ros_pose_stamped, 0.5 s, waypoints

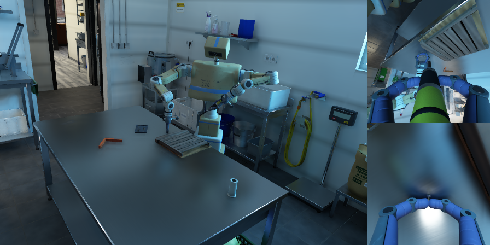R 374 -311 -1, 0 -1 -100, 96 30 0, 0, tips 0 -7 129, 0 7 130. L 393 30 262, 6 -75 -66, 98 15 -9, 25, tips 0 22 130, 0 -19 130. Base. Camera 2334 156 894, -92 -16 -37, -20 98 7
right_pose: {position: {x: 0.3735, y: -0.3106, z: -0.0011}, orientation: {x: 0.594, y: 0.805, z: -0.002, w: 0.002}}
right_gripper: {position: 0.0000}
right_thumb: {thumb_x: 0.0000, thumb_y: -0.0072, thumb_z: 0.1290}
right_index: {index_x: 0.0000, index_y: 0.0067, index_z: 0.1296}
left_pose: {position: {x: 0.3934, y: 0.0304, z: 0.2620}, orientation: {x: 0.580, y: 0.704, z: -0.296, w: 0.284}}
left_gripper: {position: 0.0247}
left_thumb: {thumb_x: 0.0000, thumb_y: 0.0219, thumb_z: 0.1299}
left_index: {index_x: 0.0000, index_y: -0.0194, index_z: 0.1300}
base: {forward: 0.0000, left: 0.0000, turn_left: 0.000}

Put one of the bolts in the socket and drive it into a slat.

right_pose: {position: {x: 0.3741, y: -0.3115, z: 0.0179}, orientation: {x: 0.594, y: 0.805, z: -0.002, w: 0.002}}
right_thumb: {thumb_x: 0.0000, thumb_y: -0.0058, thumb_z: 0.1283}
right_index: {index_x: 0.0000, index_y: 0.0023, index_z: 0.1273}
left_pose: {position: {x: 0.3934, y: 0.0306, z: 0.2627}, orientation: {x: 0.580, y: 0.704, z: -0.296, w: 0.284}}
left_gripper: {position: 0.0101}
left_thumb: {thumb_x: 0.0000, thumb_y: 0.0019, thumb_z: 0.1180}
left_index: {index_x: 0.0000, index_y: 0.0097, index_z: 0.1090}
